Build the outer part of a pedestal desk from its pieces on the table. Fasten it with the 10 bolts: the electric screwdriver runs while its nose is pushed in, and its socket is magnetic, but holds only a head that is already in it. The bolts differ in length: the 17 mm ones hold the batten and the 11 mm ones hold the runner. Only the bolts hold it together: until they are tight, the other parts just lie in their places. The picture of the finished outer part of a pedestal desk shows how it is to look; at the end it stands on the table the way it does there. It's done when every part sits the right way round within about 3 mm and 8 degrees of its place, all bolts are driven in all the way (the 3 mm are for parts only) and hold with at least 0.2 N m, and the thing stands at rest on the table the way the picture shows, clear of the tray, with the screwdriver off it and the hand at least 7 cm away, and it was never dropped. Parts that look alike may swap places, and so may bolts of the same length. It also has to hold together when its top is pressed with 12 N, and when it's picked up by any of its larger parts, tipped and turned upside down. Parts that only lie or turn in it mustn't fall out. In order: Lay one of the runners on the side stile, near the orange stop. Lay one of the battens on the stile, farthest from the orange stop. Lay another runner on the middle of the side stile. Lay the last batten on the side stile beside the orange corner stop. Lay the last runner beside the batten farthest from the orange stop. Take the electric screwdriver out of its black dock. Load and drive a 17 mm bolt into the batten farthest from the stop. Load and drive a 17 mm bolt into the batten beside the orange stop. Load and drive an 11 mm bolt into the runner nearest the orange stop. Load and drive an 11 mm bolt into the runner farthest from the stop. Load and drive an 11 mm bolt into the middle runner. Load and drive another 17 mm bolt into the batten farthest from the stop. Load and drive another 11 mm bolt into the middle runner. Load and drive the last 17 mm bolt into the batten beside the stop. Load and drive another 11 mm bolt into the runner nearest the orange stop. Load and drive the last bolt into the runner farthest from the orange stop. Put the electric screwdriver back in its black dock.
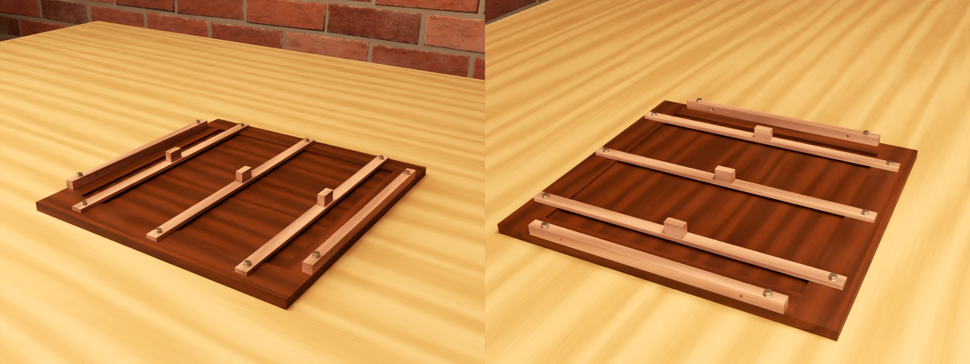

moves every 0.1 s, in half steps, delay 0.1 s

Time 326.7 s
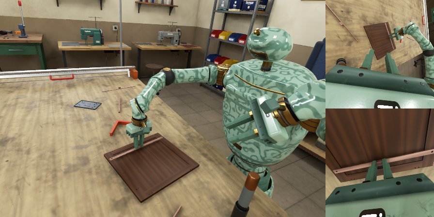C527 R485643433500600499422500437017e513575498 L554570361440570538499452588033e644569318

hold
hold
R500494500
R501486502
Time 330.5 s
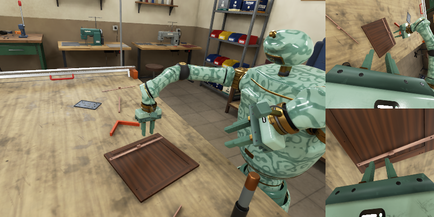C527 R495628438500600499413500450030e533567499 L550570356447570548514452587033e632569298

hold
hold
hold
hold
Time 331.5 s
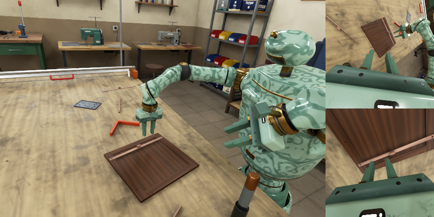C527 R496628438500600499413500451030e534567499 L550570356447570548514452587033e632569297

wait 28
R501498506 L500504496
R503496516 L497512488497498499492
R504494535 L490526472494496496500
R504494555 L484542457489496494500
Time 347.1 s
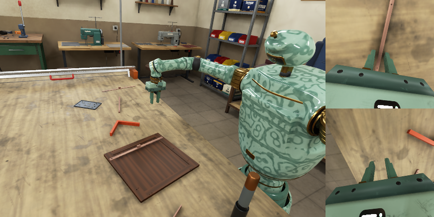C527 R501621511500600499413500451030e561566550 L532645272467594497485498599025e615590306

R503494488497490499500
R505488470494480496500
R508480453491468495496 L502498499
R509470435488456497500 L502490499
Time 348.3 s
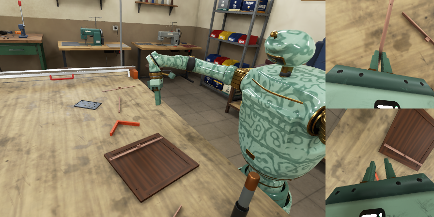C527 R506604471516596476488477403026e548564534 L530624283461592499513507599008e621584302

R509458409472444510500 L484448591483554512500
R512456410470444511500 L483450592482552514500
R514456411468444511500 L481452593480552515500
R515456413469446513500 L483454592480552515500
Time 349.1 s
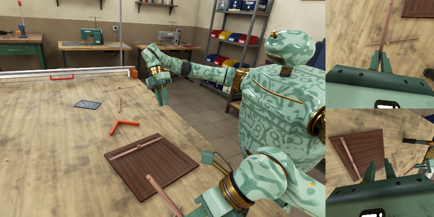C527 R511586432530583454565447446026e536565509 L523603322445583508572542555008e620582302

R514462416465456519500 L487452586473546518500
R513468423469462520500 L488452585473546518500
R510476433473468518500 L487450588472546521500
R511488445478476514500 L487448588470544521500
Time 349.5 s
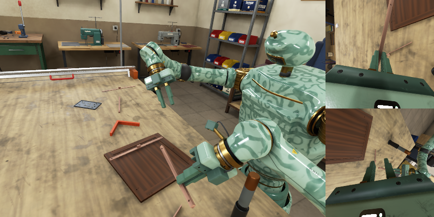C527 R513577413537575445585449486026e534567494 L520593341438577513578560517008e614582304

R511500454484486509500 L484448591470542521500
R508506468492492506500 L484448590471540523500
R506508482 L486448584471538523500
R506506493 L491452576472534521500
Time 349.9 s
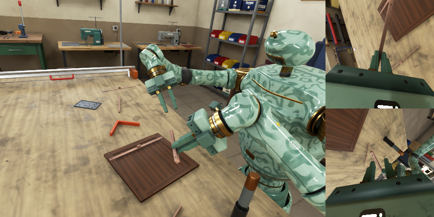C527 R515577402539571441589455504026e534569486 L517582361431570517566571477008e603580310

L492460569475530517500
L494468557478524516500
R500498500 L497474545484520513500
L500480530489514509500
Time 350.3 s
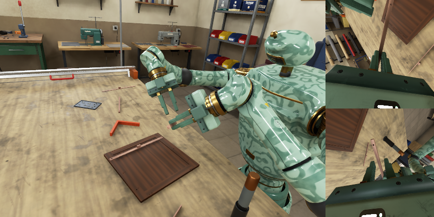C527 R516578401539571441589455504026e534570485 L515573376426564520548572449008e594576316

L502486519493508505500
L500492511497504503500
hold
hold
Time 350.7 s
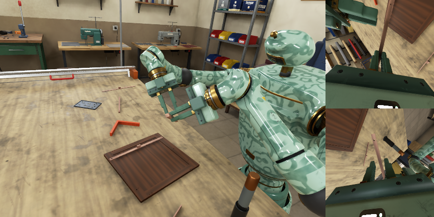C527 R516578401539571441589455504026e534570485 L514570380424562522540570441008e592575318

hold
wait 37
R503504497
R505512491
R507518486
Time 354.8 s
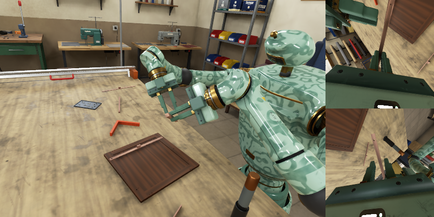C527 R516578401539571441589455504026e534570485 L514570380424561522540570442008e592575318

R508518483
R509514485
R509508490
R505504496
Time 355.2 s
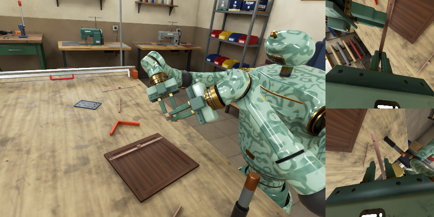C527 R517582398539571441589455504026e534573483 L514571380424562522540570442008e592575318

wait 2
R503498501500500500474
hold
L503498501
hold
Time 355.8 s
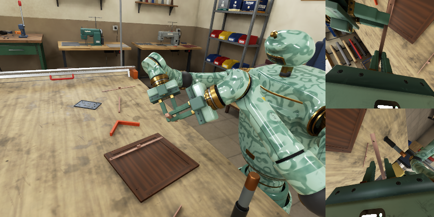C527 R518583397539571441589455504026e534573483 L514570380424561522540570442008e592575318

hold
hold
hold
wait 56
L502498499500500500518
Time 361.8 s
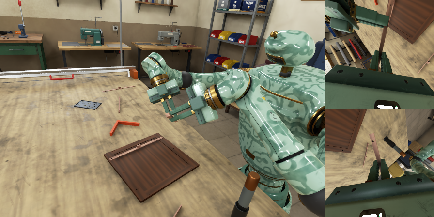C527 R518583397539571441589455505008e534573483 L514570380424562522540571442008e592575318

hold
hold
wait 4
L506494499
L514488498
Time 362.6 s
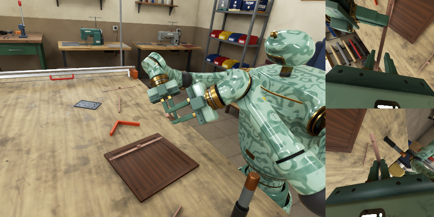C527 R518583397539571441589455504008e534573483 L514570380424562522540571442026e592575318

L528482495504500498500
L541476489510500493500
R499494503 L549496488524502485500
R496488506 L551526491538504477500
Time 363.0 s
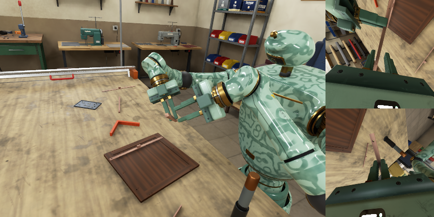C527 R518583397539571441589455504008e534573483 L520567379426562524542572444026e595573315

R485490506494500511500 L540546492539504475500
R471496504485498526500 L524548494535504474500
R464504502483498536500 L513542499529504477500
R462510499483498538500 L508534499523502482500
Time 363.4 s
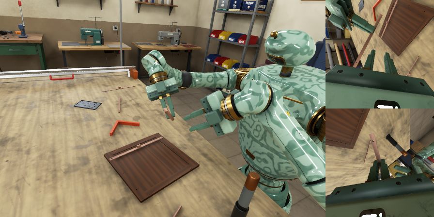C527 R514581398533571438593463507008e534574485 L528575377437565544553576463026e604580309

R468512496485500532500 L508524499514502487500
R475510498490500528500 L506514499509502492500
R483506501493500520500 L503508501
R490502502495500513500 L502502499
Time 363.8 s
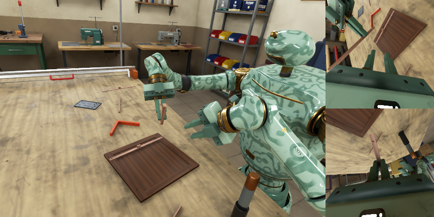C527 R507584398516570431599488510008e535580487 L530580377445565553561574472026e607584308

R496502502
R500500500
hold
hold
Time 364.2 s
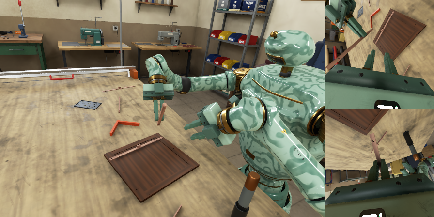C527 R505584398511570429599494510008e535581488 L530581377445565553561574472026e607584308

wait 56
L507496495
L514492487
L523486473
L530480459
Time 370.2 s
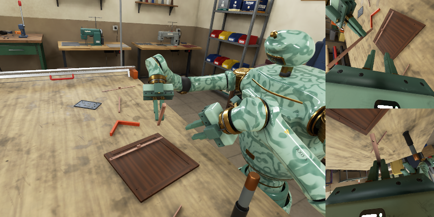C527 R505584398512570429599494510008e535581488 L531580375445565553561574472026e609584307

L536478452
L539480453
L532484458
L526488465
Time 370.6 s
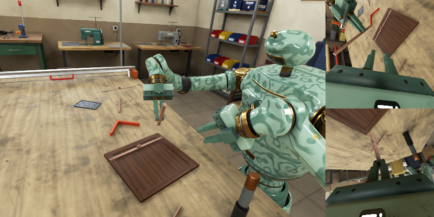C527 R505584398512570429599494510008e535581488 L538576366445565553561574472026e618581302

L518492477
L512494486
L507496495
hold
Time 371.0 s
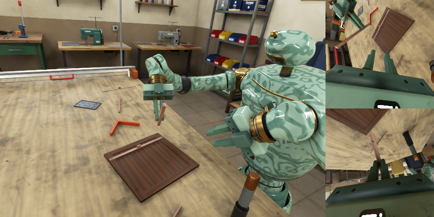C527 R505584398512570429599494510008e535581488 L542574360445565553561574472026e624579300

hold
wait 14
B500500501
B500500510
B500499526
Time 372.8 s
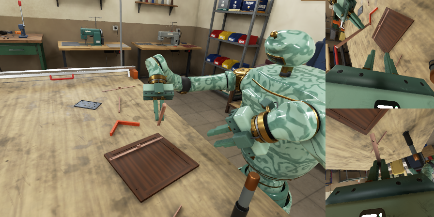C527 R505584397512570429599494511008e535581488 L543574359445565553561574473026e625579300

B500498541
B500498549
B500498547
B499498534
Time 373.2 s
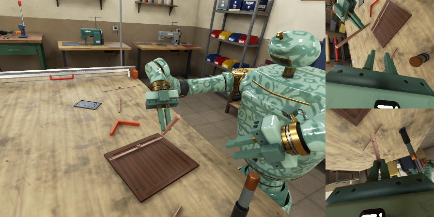C527 R512584379521570431597494523008e530581475 L554574346439565546564574480026e640579298

B499499516
hold
hold
hold
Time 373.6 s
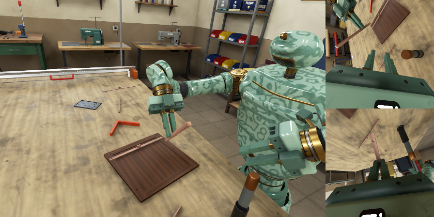C527 R515584373524570432596494527008e528581468 L558574343437565543565574483026e649579298

L502498499
hold
hold
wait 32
R501504502500496504500
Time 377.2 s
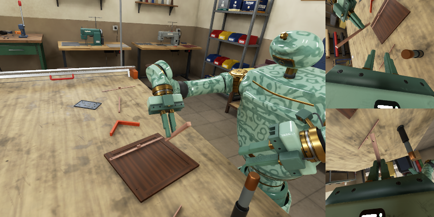C527 R515584373524570432596494527008e528581468 L558574342437565543565574483026e649579298

R501512502503490512500
R502526504506478524500
R502542506507466536500
R502552506509456542500
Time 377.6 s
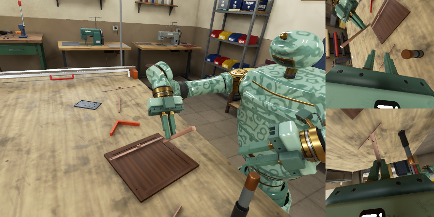C527 R515587374523573436593503536008e529582467 L558574342437565543565574483026e649579298

R501556506512450543500
R501558506512448543500
R501556508513448540500
R499554509515446539500
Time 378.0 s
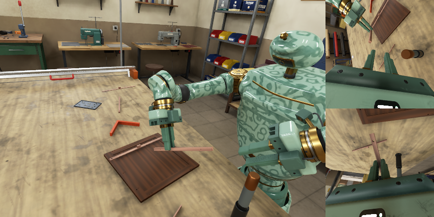C527 R515599374519584449569526567008e530585463 L558574342437565543565574483026e649579298

R501554508516444537500
R501554508516442532500
R500552504516442528500
R498552505516440528500
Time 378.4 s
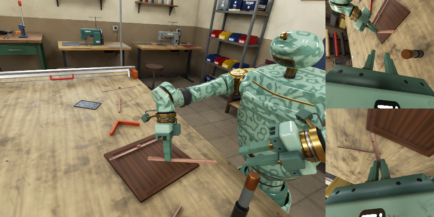C527 R515612376513593466526530592008e532587458 L558574342437565543565574483026e649579298

R497552508517440525500
R498554512520438522500
R500554511521438519500
R501550508520440516500
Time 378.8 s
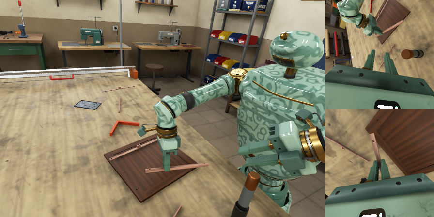C527 R514624377507598484477518596008e535590452 L558574342437565543565574483026e649579298

R501546508518442512500
R499542509515456509500
R500540504509478505500
R501532502
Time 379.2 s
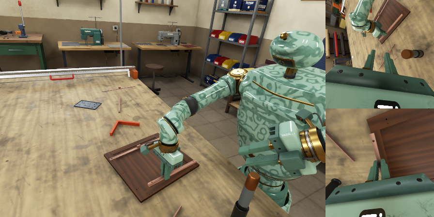C527 R515635379501600499439502579008e539593447 L558574342437565543565574483026e649579298

R502522499
R500510500
hold
R501498502
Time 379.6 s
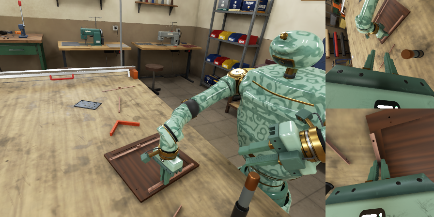C527 R515640379500600500437500578008e540595447 L558574342437565543565574483026e649579298

hold
hold
R502498499500498500500
hold
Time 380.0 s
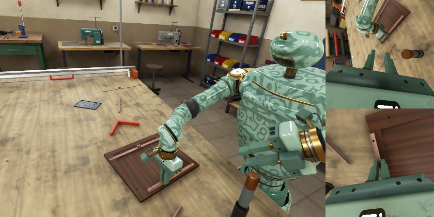C527 R515640379500600500437500578008e540595447 L558574342437565543565574483026e649579298

hold
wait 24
R501504502
R503510501
R502514499
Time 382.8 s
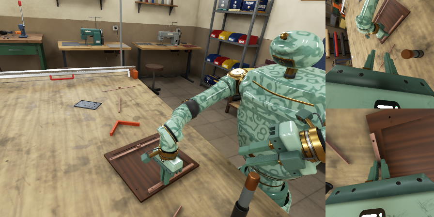C527 R515641379500600500436500577008e540595447 L558574342437565543565574483026e649579298

R502514499498502501500
R502512499
R503508501
R502504499
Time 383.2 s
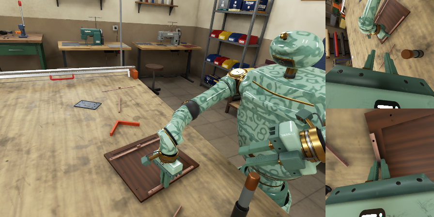C527 R515644379500600500437500578008e541597447 L558574342437565543565574483026e649579298

hold
hold
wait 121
R502500499500500500514
R502500499500500500513
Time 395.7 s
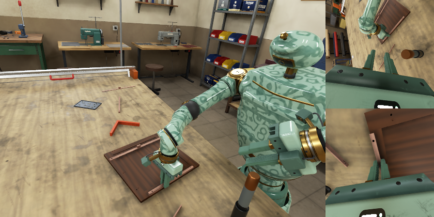C527 R515644379500600500437500578008e541597447 L558574342437565543565574483026e649579298

hold
hold
R500494500
R498484501
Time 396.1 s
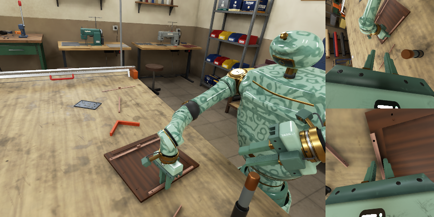C527 R515644379500600500437500577021e541597447 L558574342437565543565574483026e649579298

R497476499500508500500
R497470499503524497500
R499470498504542494500
R501474497503556492500
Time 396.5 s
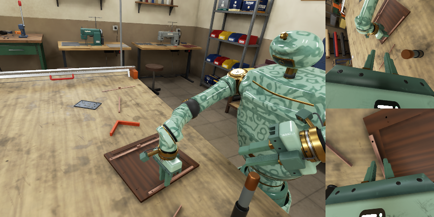C527 R514639378502600501447500585021e540594446 L558574342437565543565574483026e649579298

R500482496502564490500
R498484494502566490500
R498484494502566490505
R497486493500566489500
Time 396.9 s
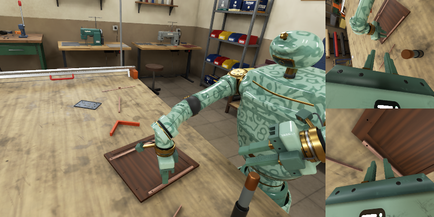C527 R514635377509600500493500600021e540589443 L558574342437565543565574483026e649579298

R493486490498566490500
R493486490498566490500
R493490490496566491500
R493492488494568492500
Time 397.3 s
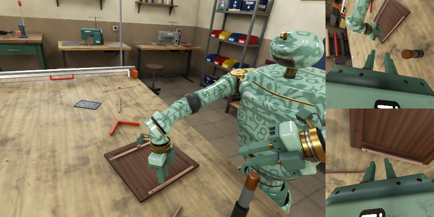C527 R512632375516598493542500591026e540586442 L558574342437565543565574483026e649579298

R491494489494566492500
R488494488492566492500
R487494486491566495500
R486494487491566495500
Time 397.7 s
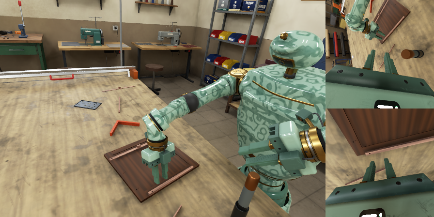C527 R509631373514597480581500558026e538587445 L558574342437565543565574483026e649579298

R483494486490566496500
R483496486488566498500
R484498487488566498500
R482498488488566498500
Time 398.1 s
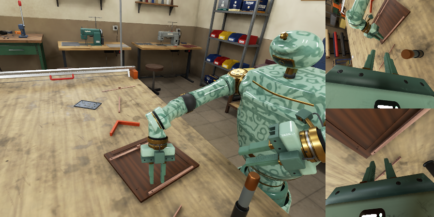C527 R506630370503595468599500511026e536590450 L558574342437565543565574483026e649579298

R484498487489566500500
R485502489490566502500
R485506491491560504500
R488512492493548503500
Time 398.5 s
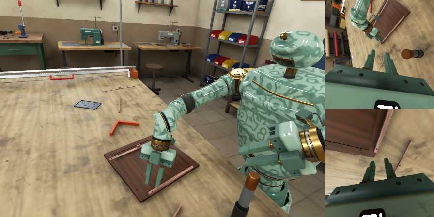C527 R502631367485592463593500462026e536592453 L558574342437565543565574483026e649579298

R491516493494532502500
R495516498
R500510500500504500500
R501504502
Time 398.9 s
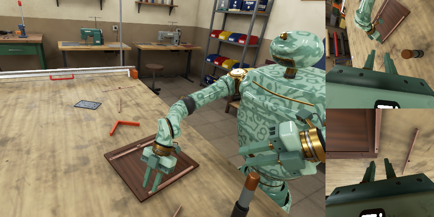C527 R500634366477591464583499445026e537594453 L558574342437565543565574483026e649579298

hold
R501500502
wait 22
R507500495
R515502489
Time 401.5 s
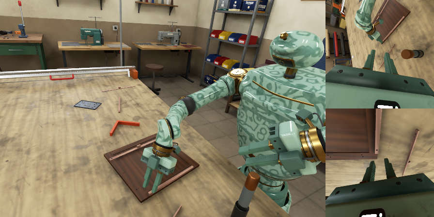C527 R500635366477591465583499444026e537595453 L558574342437565543565574483026e649579298

R526506478
R536508467
R545510462
R549510462499500503500
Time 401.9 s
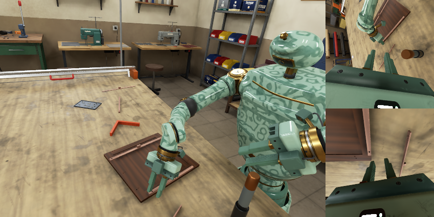C527 R505636362477591465583499444026e539595449 L558574342437565543565574483026e649579298

R550510464
R548510464
R544512466
R540514472
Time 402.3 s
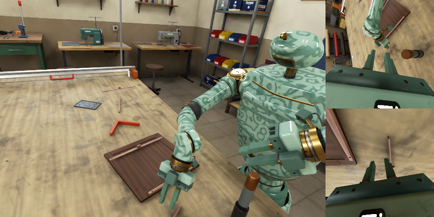C527 R516639353476590464583500444026e543597443 L558574342437565543565574483026e649579298

R529518481
R511524491
R501522497
R500514500
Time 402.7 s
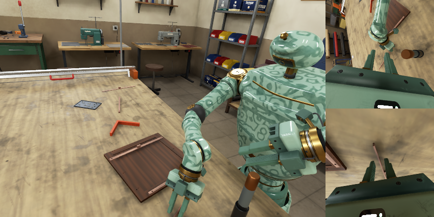C527 R522643349476590465583500444026e547598439 L558574342437565543565574483026e649579298

R501506502
hold
hold
hold
hold
